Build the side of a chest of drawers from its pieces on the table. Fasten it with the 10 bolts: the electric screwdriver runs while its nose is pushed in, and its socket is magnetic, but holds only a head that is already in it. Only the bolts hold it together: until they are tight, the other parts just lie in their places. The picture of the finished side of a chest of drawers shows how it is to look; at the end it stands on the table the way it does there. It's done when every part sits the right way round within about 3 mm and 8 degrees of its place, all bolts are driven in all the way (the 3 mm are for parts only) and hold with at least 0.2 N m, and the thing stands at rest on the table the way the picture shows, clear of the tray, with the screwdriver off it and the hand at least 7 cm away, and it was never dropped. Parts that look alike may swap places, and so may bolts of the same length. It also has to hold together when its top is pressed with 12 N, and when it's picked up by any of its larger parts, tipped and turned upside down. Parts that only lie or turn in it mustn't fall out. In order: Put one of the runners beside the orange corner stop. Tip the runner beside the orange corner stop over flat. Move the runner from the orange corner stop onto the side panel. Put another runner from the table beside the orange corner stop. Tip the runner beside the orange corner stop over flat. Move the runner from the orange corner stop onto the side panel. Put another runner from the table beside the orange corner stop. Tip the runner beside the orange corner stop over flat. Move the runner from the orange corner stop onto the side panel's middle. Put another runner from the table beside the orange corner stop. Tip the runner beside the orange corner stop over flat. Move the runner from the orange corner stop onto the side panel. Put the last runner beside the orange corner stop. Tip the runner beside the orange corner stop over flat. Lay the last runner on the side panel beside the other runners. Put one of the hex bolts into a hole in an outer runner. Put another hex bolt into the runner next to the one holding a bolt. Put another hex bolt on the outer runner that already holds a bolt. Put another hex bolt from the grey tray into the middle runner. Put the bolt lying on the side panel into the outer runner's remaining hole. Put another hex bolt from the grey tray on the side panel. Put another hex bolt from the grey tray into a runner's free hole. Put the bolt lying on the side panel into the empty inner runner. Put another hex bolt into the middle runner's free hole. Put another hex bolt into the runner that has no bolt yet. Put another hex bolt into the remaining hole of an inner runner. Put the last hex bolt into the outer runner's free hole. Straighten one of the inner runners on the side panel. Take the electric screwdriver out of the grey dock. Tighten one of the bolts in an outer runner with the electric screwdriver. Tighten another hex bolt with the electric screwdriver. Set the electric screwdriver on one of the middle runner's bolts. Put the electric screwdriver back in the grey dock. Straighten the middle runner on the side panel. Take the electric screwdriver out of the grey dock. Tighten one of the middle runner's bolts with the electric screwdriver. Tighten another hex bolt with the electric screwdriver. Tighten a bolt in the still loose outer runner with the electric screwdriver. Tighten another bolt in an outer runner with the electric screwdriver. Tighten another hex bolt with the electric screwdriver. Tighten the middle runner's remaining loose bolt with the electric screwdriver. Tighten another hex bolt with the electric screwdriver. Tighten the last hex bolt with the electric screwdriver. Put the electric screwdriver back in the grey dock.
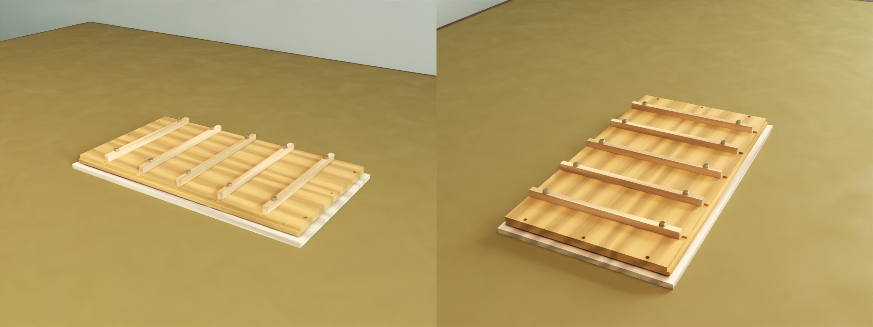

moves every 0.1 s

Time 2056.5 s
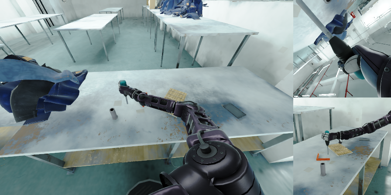C545 R459605385475490596403507476000t514538601i517544604m504538601r491539600l478549591e553596317 E466544

R454501484
R455501484e466499508
R459500485
R463499487
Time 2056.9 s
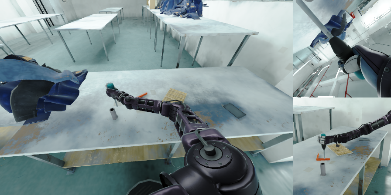C545 R441606380475490596403507476000t514538601i517544604m504538601r491539600l478549591e539597320 E466544

R469498489
R476498491
R487498494
hold
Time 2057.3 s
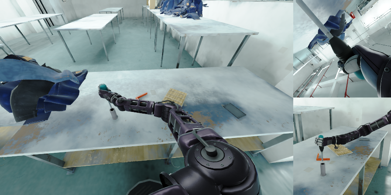C545 R433605377475490596403507476000t514538601i517544604m504538601r491539600l478549591e530598320 E466544

R500499499
R500499499
hold
hold
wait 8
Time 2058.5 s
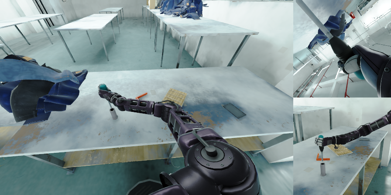C545 R433605377475490596403507476000t514538601i517544604m504538601r491539600l477549591e529598320 E466544

hold
Rl499499500
hold
Rl500499500
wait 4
R500500498
R500503497
R501506497500499500500
R501509497501499500500
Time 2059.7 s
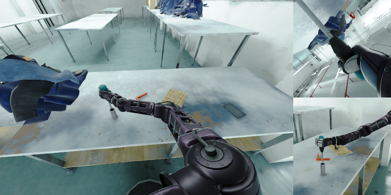C545 R433607377475490596403507475000t514538601i517544604m504538601r491539600l477549591e530599319 E466544

R500512497
R499513497
R499514497
R499516498e495511491
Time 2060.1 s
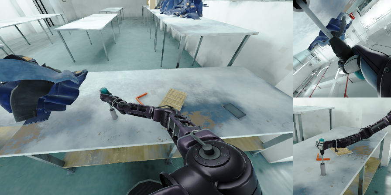C545 R433613376474489596403507475000t514538601i517544604m504538601r491539600l477549591e528603316 E466544

R500521498e494512489
R501524498e493513489
R502527498
R501528499l501498500
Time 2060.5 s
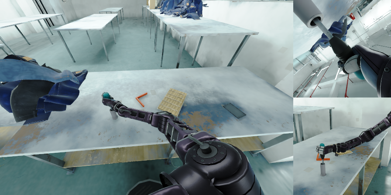C545 R433623376474489596403507475000t514538601i517544604m504538601r491539600l477549591e526609311 E466544

R499525499
R499519499
R500513499
hold
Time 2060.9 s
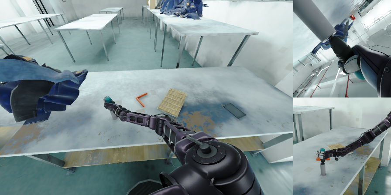C545 R433632376474489596403507475000t514538601i517544604m504538601r491539600l478549591e523610310 E466544

hold
hold
hold
hold
R499499500
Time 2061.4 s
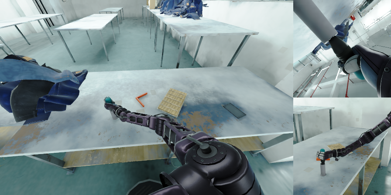C545 R433632376474489596403507475000t514538601i517544604m504538601r491539600l478549591e522610310 E466544

R499500500
R499502500
R499502499
R499502498
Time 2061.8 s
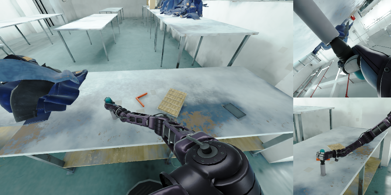C545 R433633377474489596403507475000t514538601i517544604m504538601r491539600l478549591e521609310 E466544

R500502498
R500502498
R500502498
R499502498
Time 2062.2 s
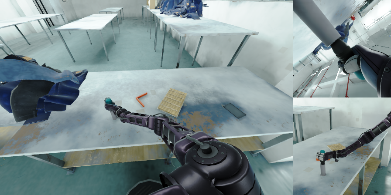C545 R433635377474489596403507475000t514538601i517544604m504538601r491539600l478548591e521609310 E466544

hold
R500500498
hold
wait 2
R500500498500500500500t502511495i499487494
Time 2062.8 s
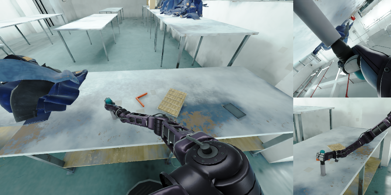C545 R433635377474489596403507475000t514538601i518544604m504537601r491539600l478548591e521609310 E466544

Rt500502499i500498499l500499500
Rt500498500i499502500m500502500r500502500l500502500
R501500498500500500500t499497500i498504500m500505500r500504500l500503500
Rt499492501i500507500m501513502r500512501l499507500
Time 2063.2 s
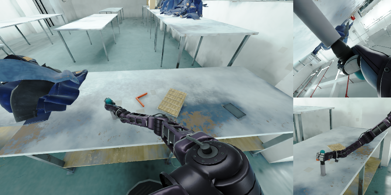C545 R433635377474489596403507475000t515535601i518547604m504539600r491541600l477550591e520609310 E466544

Rt498474503i499520501m500522504r500521502l500520500
Rt498462502i498534501m500531505r499533502l500529498
Rt499466501i499536499m499533503r500532502l498528495
Rt500477498i500520499m499524501r500521501l500516495
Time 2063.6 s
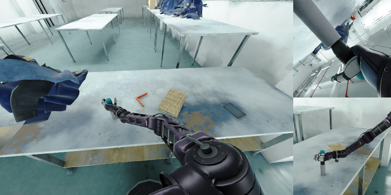C545 R433635377474489596403507475072t513496604i517585605m504577606r490579603l476583588e521609310 E466544

Rm499517499r500512499l500508496
Rt500496499i500502500r499508499
hold
hold
hold
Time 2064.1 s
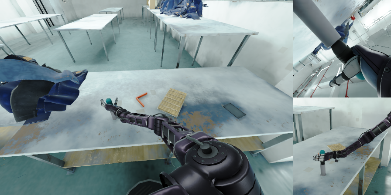C545 R433635377474489596403507475081t513490603i517589604m504589605r489589602l476588586e521609310 E466544

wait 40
R500500497
R501501493
R503501489
R504501485
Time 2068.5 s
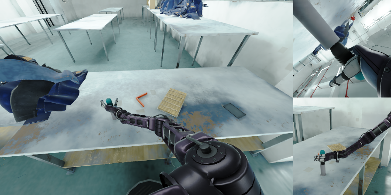C545 R434635374474489596403507475081t513490603i517589604m504589605r489590602l476588586e522611309 E466544

R505501481
R505500477
R506499474
R508499470
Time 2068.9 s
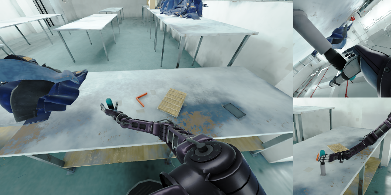C545 R436636366474489596403507475081t513490603i517589604m504589605r489590602l476588586e528616305 E466544

R509498467e520510487
R509496467
R509495468
R507495471
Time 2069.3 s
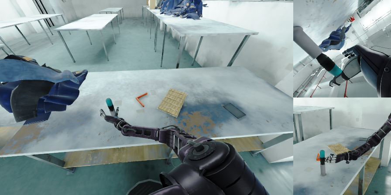C545 R440635353474489596403507475081t513490603i517589604m504589605r489590602l476588586e536620299 E466544

R504495478
R501497488
hold
hold
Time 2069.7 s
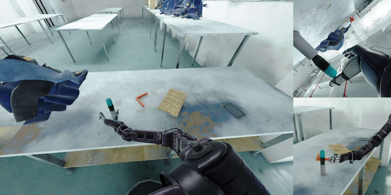C545 R441634347474489596403507475081t513490603i517589604m504589605r489590602l476588586e539621297 E466544

hold
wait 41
Ri499500500m500492500r500497500
Ri498500500m500471494r500480499l501490505
Ri496500500m501454476r501452484l504464503
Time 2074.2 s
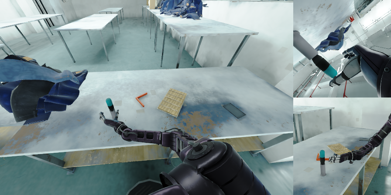C545 R441634347474489596403507475081t513490603i517589604m504583605r489587602l476587586e539621297 E466544

Rm501460464r502451463l506447484
Rm503479469r502470459l504459462
Ri499500500m501495485l502483464
Rm500498494l500500481
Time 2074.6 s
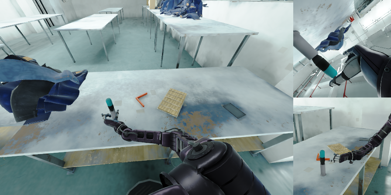C545 R441634347474489596403507475061t513490603i513589604m505537569r491534564l482531562e539621297 E466544

Rm500499495
Rr500500498l500501498
Rr500500496l501500498
hold
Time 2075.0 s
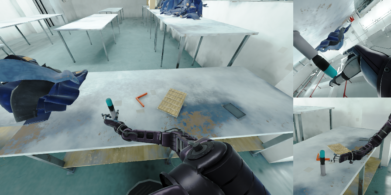C545 R441634347474489596403507475060t513490603i513589604m505536563r491534557l482533551e539621297 E466544

hold
hold
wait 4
B500498501
B500490509
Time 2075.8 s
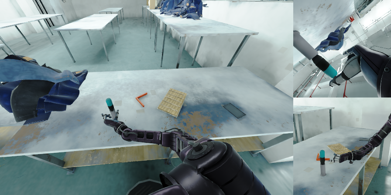C545 R441634347474489596403507475060t513490603i513589604m505536563r491533555l482533550e539621297 E466544

B500476521
B501464531
B501458536
B501459534
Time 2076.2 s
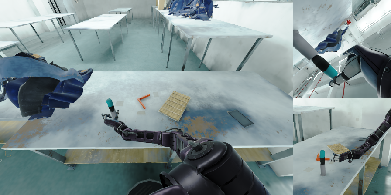C545 R441634347474489596403507475060t513490603i513589604m505536563r491533555l482533550e540621300 E466544

B501469526
B501484514
B500490509
B498483516
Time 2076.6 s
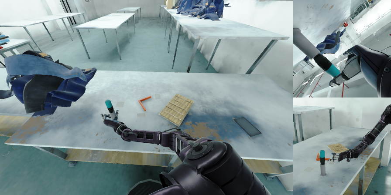C545 R440634346474489596403507475060t513490603i513589604m505536563r491533555l482533550e537621296 E466544

B496469529
B495460537
B495459537
B496467530
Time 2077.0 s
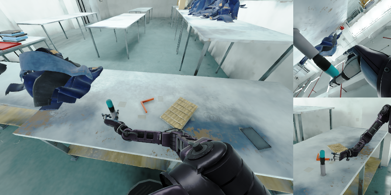C545 R441634347474489596403507475060t513490603i513589604m505536563r491533555l482533550e538621297 E466544

B498480518
hold
hold
hold
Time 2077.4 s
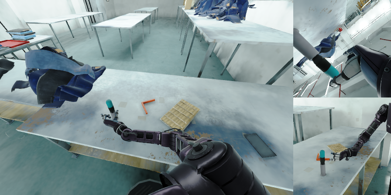C545 R440634346474489596403507475060t513490603i513589604m505536563r491533555l482533550e538621297 E466544

hold
hold
hold
hold
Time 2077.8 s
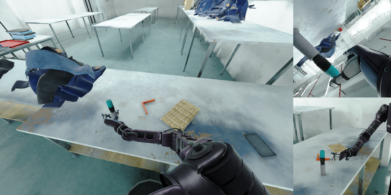C545 R441634347474489596403507475060t513490603i513589604m505536563r491533555l482533550e539621297 E466544

hold
hold
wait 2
R501500499t500506501i500494502
R505501500499502503500t500511498i500489497
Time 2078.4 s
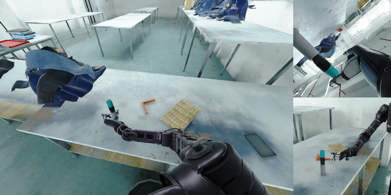C545 R441634347474489596403507475058t513491603i513588604m505536563r491533555l482533550e539621297 E466544

R511502502497505506500t500515492i500488494
R517503503495507509500t500514487i500488487
R522504504495509511500t500511489i500490489
R525505505494510513500t500510494i500490494
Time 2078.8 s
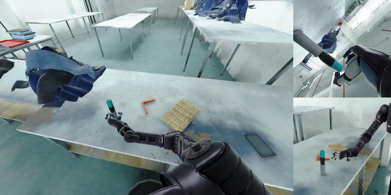C545 R447635348482492598402496482033t513508594i513571595m505536563r491533555l482533550e542623294 E466544

R526506504493511514500t501510498i501490498
R527506504493511514500t501512500i501488500
R527505504493511514500t501509500i501490500
R527504506494512514500i501495500
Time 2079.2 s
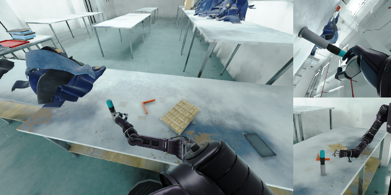C545 R460638351500501600404473501011t514523591i514556592m505536563r491533555l482533550e546624289 E466544

R527504505494512514500t500503500i500497500
R528505505493511513500t500495499i501495498
R529504505493511514500t500503497i502489495m500500498r500501498l500500498
R529505506493511514500t501512493i503484491m500500497r500500497
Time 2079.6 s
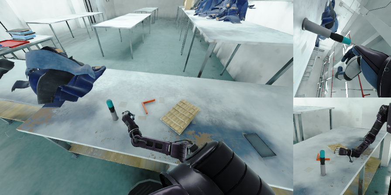C545 R473640354515513598413455519007t514523590i516549590m505536562r491534555l482533549e549626284 E466544

R528505506493511514500t502517492i503486491l500500498
R527505506493512514500t500498502i498509505m500500502r500500502l500500501
R526504506493512513500i498512506r500500502e505501495
R525504507493511513500i498510505
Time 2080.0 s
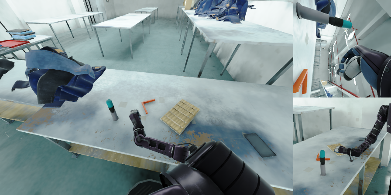C545 R485642357527528592428442538001t515529589i516549591m505536562r491533555l482533549e551626281 E466544

R526504507494511514500t500497502r500500501l500500501
R528505506493511514500
R529505506493511514500
R530504507493512514500
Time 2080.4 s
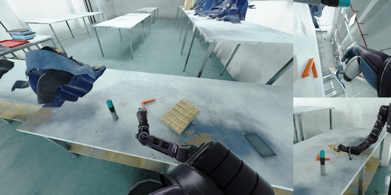C545 R497645359533543584448434554006t515526591i515552592m505536562r491533556l482533550e554626279 E466544

R530504508493512513500
R530504507493511513500
R529505506493511514500
R529505506493511514500
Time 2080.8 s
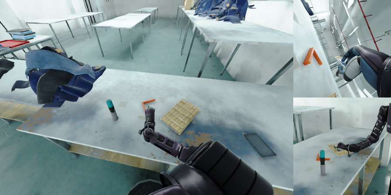C545 R509647362536556575468432566006t515526591i515552592m505536562r491533556l482533550e557626276 E466544

R529505507493511514500e508497499
R530504507494511513500
R530504507493511513500
R529505507493511514500
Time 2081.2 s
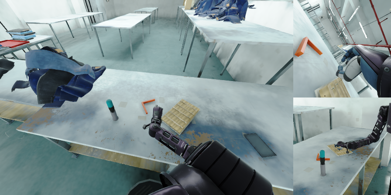C545 R522650365534570563493435576006t515526591i515552592m505536562r491533556l482533550e561625275 E466544

R527504507493511514500
R528505506493511513500
R529505506493512513500e508495502
R531505507493512514500
